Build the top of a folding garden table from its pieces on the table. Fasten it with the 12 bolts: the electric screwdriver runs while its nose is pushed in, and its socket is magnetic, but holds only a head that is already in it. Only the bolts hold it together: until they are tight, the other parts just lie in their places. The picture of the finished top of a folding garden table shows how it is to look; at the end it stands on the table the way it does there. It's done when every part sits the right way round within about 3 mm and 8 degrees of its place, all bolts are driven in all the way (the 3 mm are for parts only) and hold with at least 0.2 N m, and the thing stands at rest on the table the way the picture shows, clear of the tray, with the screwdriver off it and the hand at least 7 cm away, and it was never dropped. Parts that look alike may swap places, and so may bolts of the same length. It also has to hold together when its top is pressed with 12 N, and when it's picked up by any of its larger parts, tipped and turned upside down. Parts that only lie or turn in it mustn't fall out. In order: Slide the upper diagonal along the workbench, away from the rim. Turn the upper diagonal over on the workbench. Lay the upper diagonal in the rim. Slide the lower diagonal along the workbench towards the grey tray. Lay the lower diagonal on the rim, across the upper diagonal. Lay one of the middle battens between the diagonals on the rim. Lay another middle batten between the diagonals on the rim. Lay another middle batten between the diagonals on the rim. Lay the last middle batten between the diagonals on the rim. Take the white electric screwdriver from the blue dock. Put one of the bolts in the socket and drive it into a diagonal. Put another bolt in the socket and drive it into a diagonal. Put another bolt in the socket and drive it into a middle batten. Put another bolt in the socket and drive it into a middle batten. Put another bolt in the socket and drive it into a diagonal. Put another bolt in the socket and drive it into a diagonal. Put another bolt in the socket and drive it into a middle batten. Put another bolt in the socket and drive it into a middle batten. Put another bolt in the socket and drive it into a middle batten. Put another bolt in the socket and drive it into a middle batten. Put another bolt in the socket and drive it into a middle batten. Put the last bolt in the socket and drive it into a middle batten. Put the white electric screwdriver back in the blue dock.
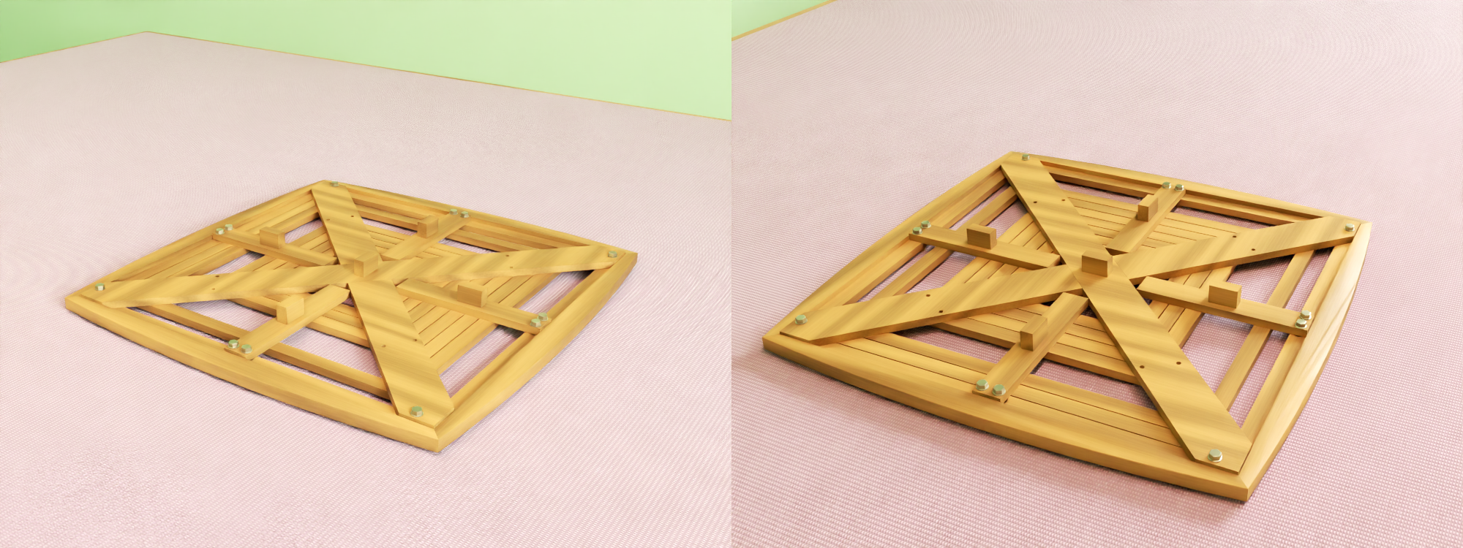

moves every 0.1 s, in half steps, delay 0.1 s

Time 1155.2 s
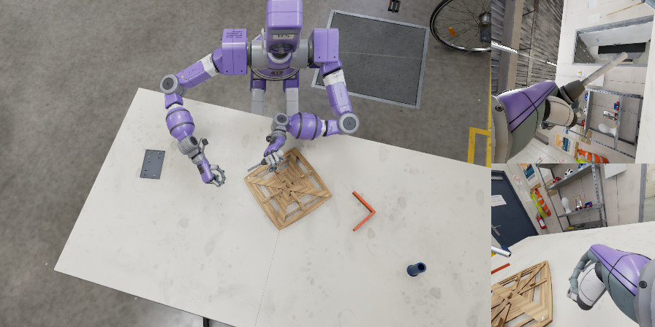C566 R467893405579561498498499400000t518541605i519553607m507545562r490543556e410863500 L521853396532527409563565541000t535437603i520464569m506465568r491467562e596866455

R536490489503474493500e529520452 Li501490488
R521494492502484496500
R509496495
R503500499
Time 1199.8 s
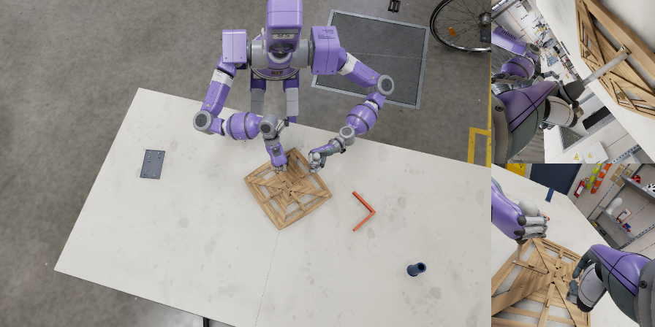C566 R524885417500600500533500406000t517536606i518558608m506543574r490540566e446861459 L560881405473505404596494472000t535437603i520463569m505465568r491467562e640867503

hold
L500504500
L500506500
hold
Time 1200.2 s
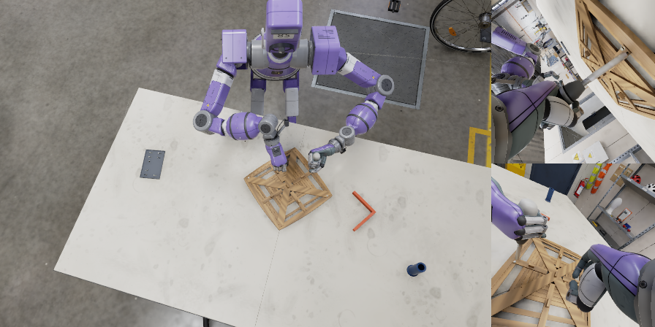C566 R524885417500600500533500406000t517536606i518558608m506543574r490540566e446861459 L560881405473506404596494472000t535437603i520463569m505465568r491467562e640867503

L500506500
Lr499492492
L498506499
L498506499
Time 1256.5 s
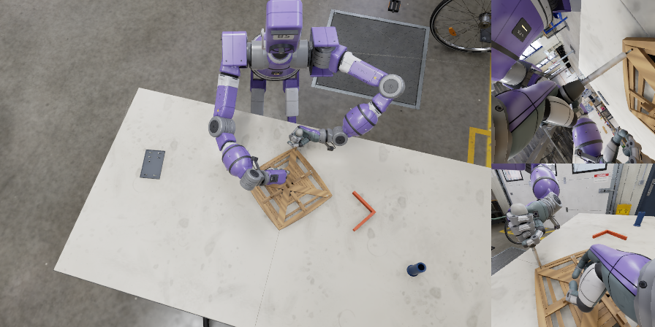C566 R524899417511582556598500481000t518536606i518558608m507543574r490540566e462869457 L535878438417505444556495417000t535436603i520463568m506464568r491467562e637826475

L497502501
L497504501
L498506499
L498506499
L500508500
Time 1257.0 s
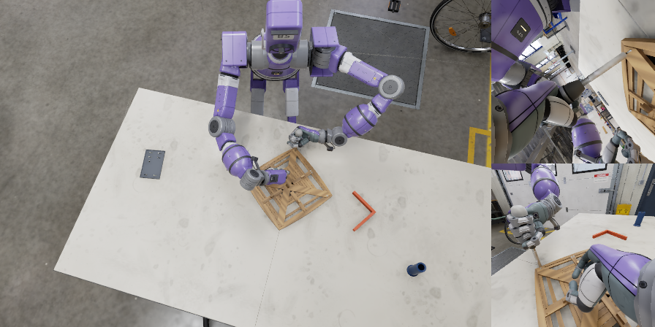C566 R524899417511582556598500481000t518536606i518558608m507543574r490540566e462869457 L534880438417505444556495417000t535436603i520463568m506464568r491467562e636826474

L500508500
L500506500
L500504500
L500504500
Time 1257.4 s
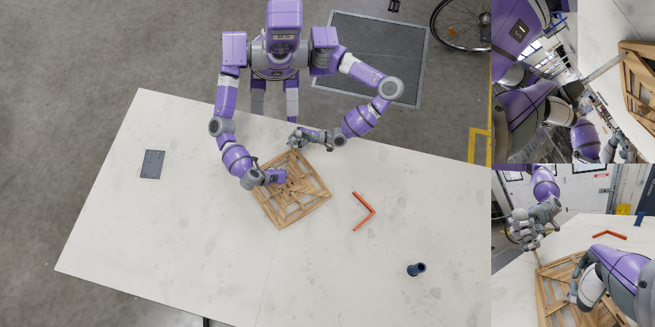C566 R524899417511582556598500481000t518536606i518558608m507543574r490540566e462869457 L534881438417505444556495417000t535436603i520463568m506464568r490467562e636827474

hold
L500498500
hold
hold
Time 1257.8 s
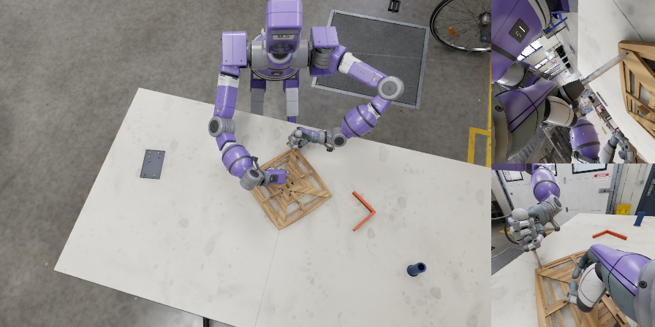C566 R524899417511582556598500481000t518536606i518558608m507543574r490540566e462869457 L534881438417506444556495417000t535436603i520463568m506464568r490467562e636827474

hold
Li501491488
hold
L500500500
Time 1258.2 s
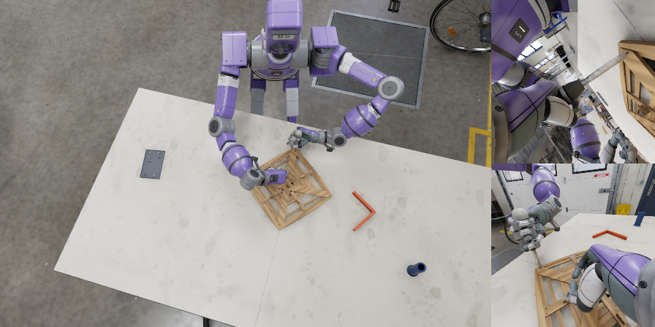C566 R524899417511582556598500481000t518536606i518558608m507543574r490540566e462869457 L534881438417505444556495417000t535436603i520463568m506464568r490467562e636827474

hold
hold
hold
hold
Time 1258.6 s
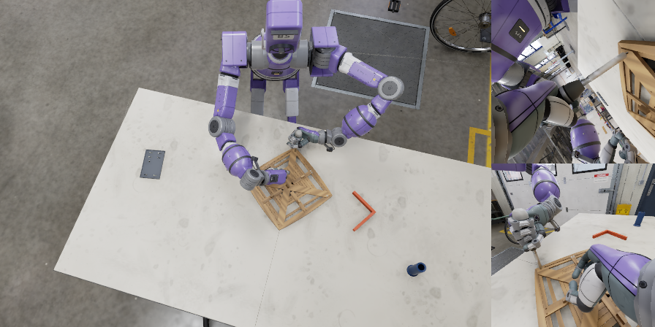C566 R524899417511582556598500481000t518536606i518558608m507543574r490540566e462869457 L534881438417505444556495417000t535436603i520463568m506464568r490467562e636827474

hold
hold
Lr500492492
hold
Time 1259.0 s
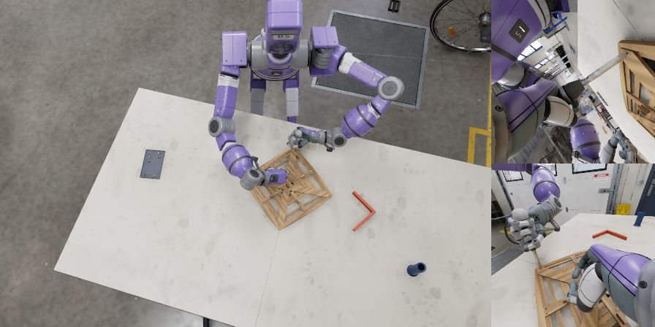C566 R524899417511582556598500481000t518536606i518558608m507543574r490540566e462869457 L534881438417505444556495417000t535436603i520463568m506464568r491467562e636827474

hold
hold
hold
hold
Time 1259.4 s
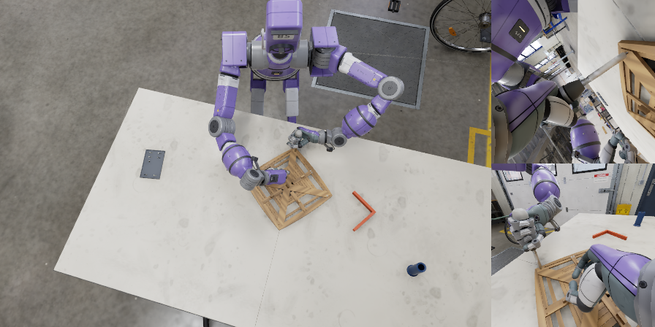C566 R524899417511582556598500481000t518536606i518558608m507543574r490540566e462869457 L534881438417505444556495417000t535436603i520463568m506464568r491467562e636827474

hold
Lr499492493
Lm499491492
hold
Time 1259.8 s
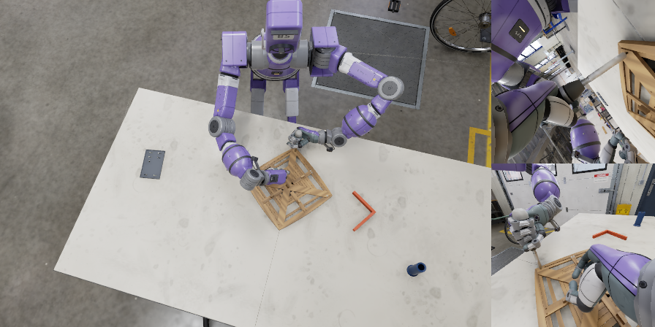C566 R524899417511582556598500481000t518536606i518558608m507543574r490540566e462869457 L534881438417505444556495417000t535436603i520463568m505464568r491467562e636827474

hold
hold
hold
hold
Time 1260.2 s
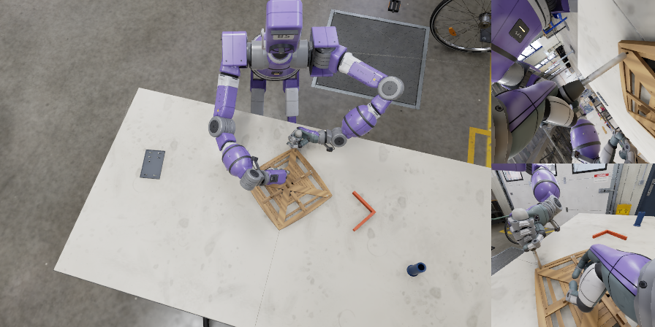C566 R524899417511582556598500481000t518536606i518558608m507543574r490540566e462869457 L534881438417505444556495417000t535436603i520463568m505464568r491467562e636827474

hold
hold
hold
hold
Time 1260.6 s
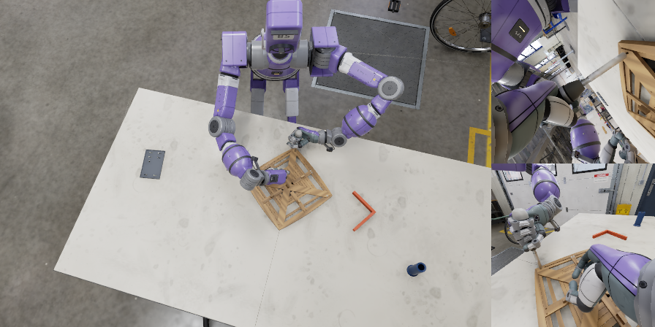C566 R524899417511582556598500481000t518536606i518558608m507543574r490540566e462869457 L534881438417505444556495417000t535436603i520463568m505464568r491467562e636827474

hold
Lm500492492
hold
hold
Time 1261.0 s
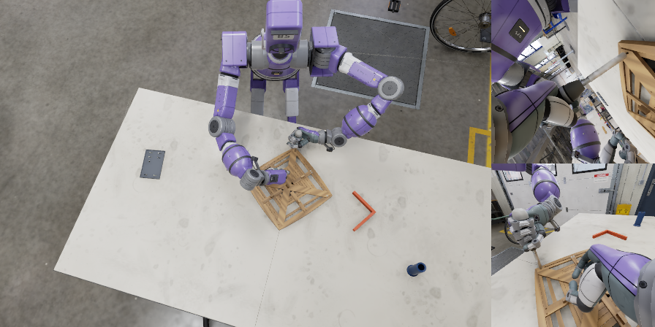C566 R524899417511582556598500481000t518536606i518558608m507543574r490540566e462869457 L534881438417505444556495417000t535436603i520463568m505464568r491467562e636827474

hold
hold
hold
Lm500491492
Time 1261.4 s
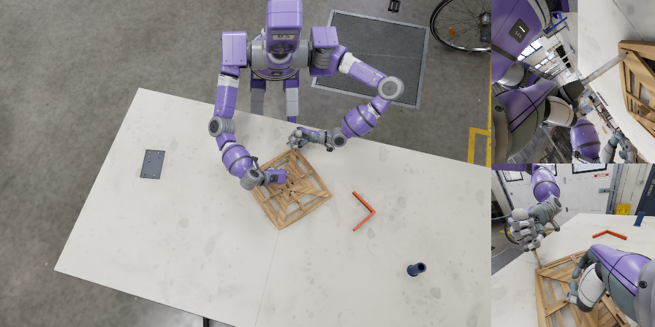C566 R524899417511582556598500481000t518536606i518558608m507543574r490540566e462869457 L534881438417505444556495417000t535436603i520463568m505464568r491467562e636827474

hold
hold
hold
hold
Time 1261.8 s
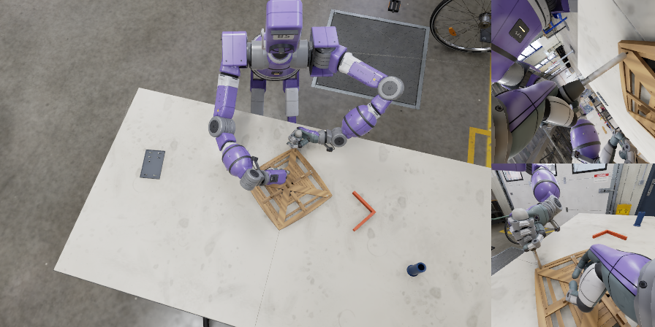C566 R524899417511582556598500481000t518536606i518558608m507543574r490540566e462869457 L534881438417505444556495417000t535436603i520463568m505464568r491467562e636827474

hold
hold
hold
hold
